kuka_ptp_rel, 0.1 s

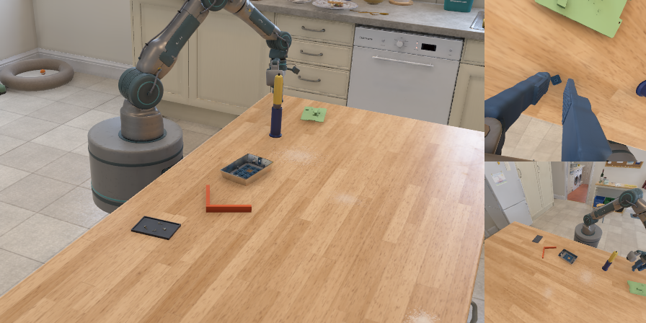R joints -59 37 92 -9 55 -129, 358 481 45, 8 -12 -99, 24 -96 14, 27. Torso joints 30. Base. Camera 1198 -1686 914, -37 82 -44, 90 43 3

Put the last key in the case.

PTP_REL {A1 -0.42, A2 -0.42, A3 1.44, A4 -1.92, A5 -2.83, A6 -6.26}
GRIP(21.1)
